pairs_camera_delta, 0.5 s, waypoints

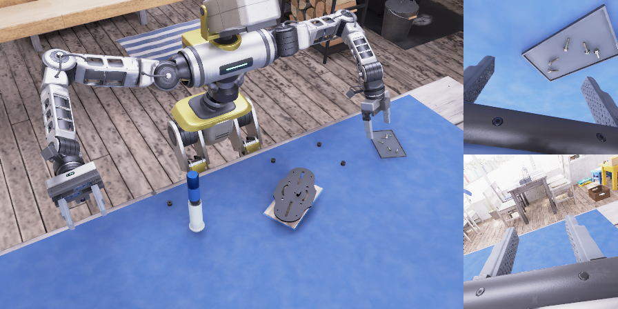R -303 128 935, 45 65 -61, -89 39 -24, 58. L 516 -95 1579, 25 85 46, 68 -49 54, 107. Base. Camera 1854, 0 -74 -68

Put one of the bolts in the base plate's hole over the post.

R: position x=+0 y=+0 z=+0 | L: position x=+41 y=-21 z=+20 rotation rx=-1.5 ry=-5.5 rz=-7.5 grip=+3 | base forward=+0 left=+0 turn_left=+0.0
